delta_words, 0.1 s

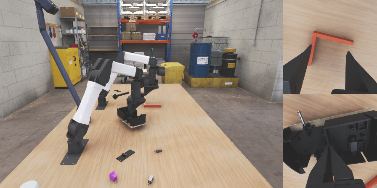R -72 426 989, 0 100 -1, -53 1 85, 2. L 24 393 1306, -8 100 0, -3 -1 100, 75. Camera 498, 0 30 96, 100 1 0

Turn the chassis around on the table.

R left 3 up 1 near 2 ccw 7 close 2 L right 0
